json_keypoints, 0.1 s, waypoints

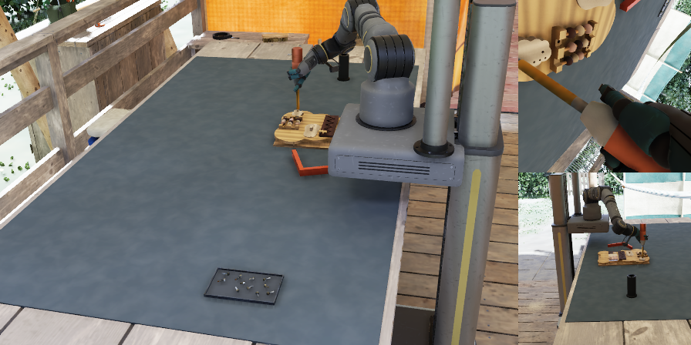R 418 -423 146, 91 -14 -38, 10 99 -11, 0, tips 56 80 66, 17 27 70, 4 21 58. Base. Camera -47 1533 831, 25 -85 -46, -97 -26 -4
{"arm": {"points": [308.0, -406.4, 191.9, 416.8, -432.7, 147.5, 418.8, -412.9, 145.2], "thumb": [56.3, 79.7, 65.6], "index": [17.1, 27.0, 70.1], "middle": [3.9, 20.6, 58.5]}, "base": [0.0, 0.0, 0.000]}

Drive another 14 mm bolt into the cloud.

{"arm": {"points": [307.5, -405.2, 196.2, 415.9, -432.2, 151.4, 418.1, -412.5, 149.0], "thumb": [54.3, 79.8, 67.5], "index": [17.4, 25.6, 61.7], "middle": [4.6, 24.7, 50.7]}, "base": [0.5, -0.4, 0.000]}
